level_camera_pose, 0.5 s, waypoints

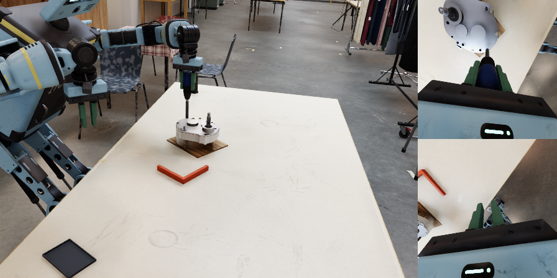R -336 450 1002, 0 100 0, -82 0 -57, 18. L -64 463 1429, 1 100 0, -96 1 28, 34. Base. Camera 1446, 2 44 90, 100 -5 0
R416612500500600500418500443018 L484616607501600500404501528034 B500500500

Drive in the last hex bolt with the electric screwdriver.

L484617607500600500404500528000
